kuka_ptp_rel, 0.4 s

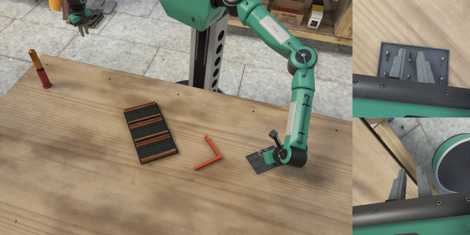R joints 45 83 -54 122 -99 85 130, 431 -439 160, 0 0 -100, -100 5 0, 18. L joints 55 74 -83 52 121 -97 31, 410 674 47, -32 -55 -78, -87 50 0, 20. Torso joints 644. Base. Camera 1186 827 1122, -49 -40 -77, -64 77 0

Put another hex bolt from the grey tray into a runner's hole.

L: PTP_REL {A1 -0.71, A2 -0.57, A3 -0.04, A4 -0.70, A5 0.19, A6 0.47, A7 -0.48}
L: GRIP(16.2)
